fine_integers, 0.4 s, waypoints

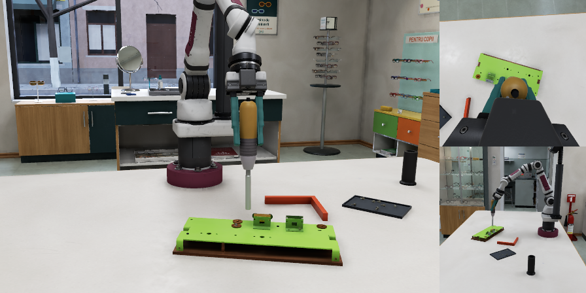R 465 28 215, 41 -5 -91, -17 -99 -2, 35. Camera 1318 -231 385, -95 22 -20, 23 97 1
46482,2764,21501,30432,-2587,6527,3455

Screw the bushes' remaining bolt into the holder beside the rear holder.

46039,1159,19273,30367,-2530,6048,28
